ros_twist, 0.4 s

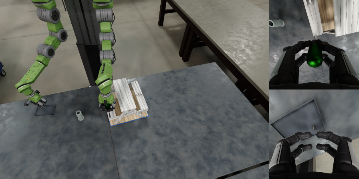R 477 -362 795, -8 3 -100, -34 -94 0, 11, tips 18 -13 130, 18 14 131, -18 13 130, -18 -13 130. L 644 231 1002, 3 -5 -100, 0 100 -5, 7, tips 22 11 142, 18 -13 143, -18 -7 141, -18 11 142. Base. Camera 1208 404 1909, -62 1 -78, 0 100 0

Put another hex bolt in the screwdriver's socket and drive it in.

right_twist: {linear: {x: 0.000, y: 0.000, z: 0.000}, angular: {x: 0.00, y: 0.00, z: 0.00}}
right_gripper: {position: 0.011}
right_thumb: {thumb_x: 0.000, thumb_y: 0.000, thumb_z: 0.000}
right_index: {index_x: 0.000, index_y: 0.000, index_z: 0.000}
right_middle: {middle_x: 0.000, middle_y: 0.000, middle_z: 0.000}
right_ring: {ring_x: 0.000, ring_y: 0.000, ring_z: 0.000}
left_twist: {linear: {x: 0.001, y: 0.000, z: -0.009}, angular: {x: 0.00, y: 0.00, z: 0.00}}
left_gripper: {position: 0.000}
left_thumb: {thumb_x: 0.000, thumb_y: 0.000, thumb_z: 0.000}
left_index: {index_x: 0.000, index_y: 0.000, index_z: 0.000}
left_middle: {middle_x: 0.000, middle_y: 0.000, middle_z: 0.000}
left_ring: {ring_x: 0.000, ring_y: 0.000, ring_z: 0.000}
cmd_vel: {linear: {x: 0.000, y: 0.000}, angular: {z: 0.000}}
